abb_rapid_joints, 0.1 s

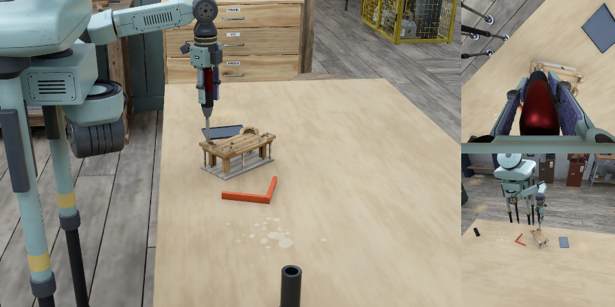R joints -113 110 75 105 67 98 -139, 475 375 230, 1 1 -100, 61 79 1, 35. Torso joints 617. Base. Camera 477 -1224 760, 4 91 -41, 100 -4 0
MoveAbsJ [-113.4,110.0,74.7,105.4,66.6,98.3,-139.1], vmax, fine, tool0;
g_MoveTo 35.4;
Set_torso [617.1];
Set_base [0.0,0.0,0.0];

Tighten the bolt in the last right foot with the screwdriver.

MoveAbsJ [-113.3,109.4,75.5,105.7,66.9,97.9,-139.0], vmax, fine, tool0;
g_MoveTo 0.0;
Set_base [0.0,0.1,0.0];
